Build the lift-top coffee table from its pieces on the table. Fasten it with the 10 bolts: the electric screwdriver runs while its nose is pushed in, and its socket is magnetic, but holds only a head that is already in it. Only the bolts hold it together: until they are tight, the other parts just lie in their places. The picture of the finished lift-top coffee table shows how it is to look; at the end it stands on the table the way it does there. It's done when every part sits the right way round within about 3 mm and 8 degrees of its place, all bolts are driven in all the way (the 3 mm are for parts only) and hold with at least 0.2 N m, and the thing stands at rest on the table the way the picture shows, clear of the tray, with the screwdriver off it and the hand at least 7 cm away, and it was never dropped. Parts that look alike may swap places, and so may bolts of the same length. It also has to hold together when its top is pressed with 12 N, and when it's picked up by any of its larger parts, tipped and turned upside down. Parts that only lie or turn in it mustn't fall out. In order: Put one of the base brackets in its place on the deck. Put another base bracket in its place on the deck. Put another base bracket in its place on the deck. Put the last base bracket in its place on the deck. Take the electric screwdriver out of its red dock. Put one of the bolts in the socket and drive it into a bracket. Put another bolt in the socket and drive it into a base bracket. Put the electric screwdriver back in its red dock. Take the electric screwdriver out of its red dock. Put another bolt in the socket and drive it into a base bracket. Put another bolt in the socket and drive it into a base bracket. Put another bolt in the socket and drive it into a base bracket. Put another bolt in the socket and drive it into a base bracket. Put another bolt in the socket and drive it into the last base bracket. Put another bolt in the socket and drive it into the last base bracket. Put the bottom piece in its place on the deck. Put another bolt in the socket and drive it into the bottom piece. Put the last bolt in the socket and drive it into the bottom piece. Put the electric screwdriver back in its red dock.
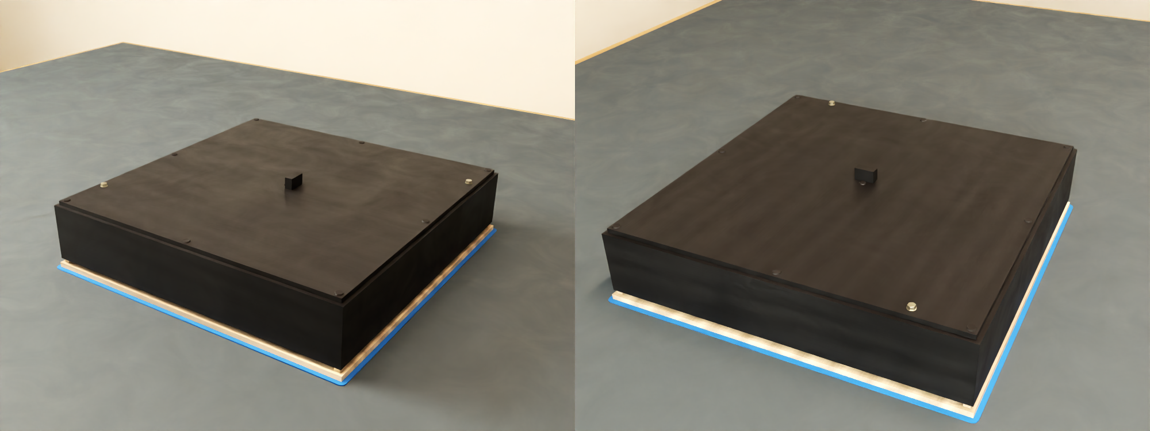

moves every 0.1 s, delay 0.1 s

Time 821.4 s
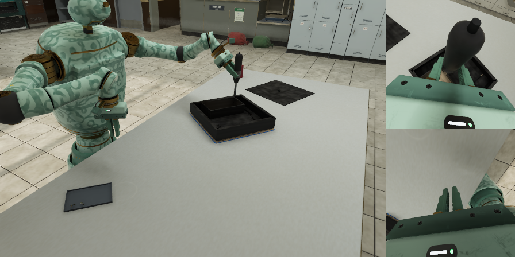C530 R427633468500600501400500500009e373580418 L553606560565569468454501411035e483599634

L458492472501511502500
L458492472501511502500
L458492471501511502500
L458491471500511502500
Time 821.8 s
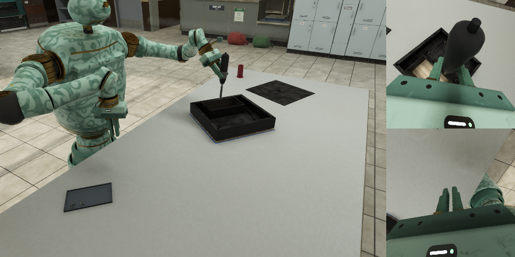C530 R427633468500600501400500500009e373580418 L535603548557572459441501420035e485598632

L457492471500511501500
L458492471500511501500
L458491471499511501500
L459490472499510501500
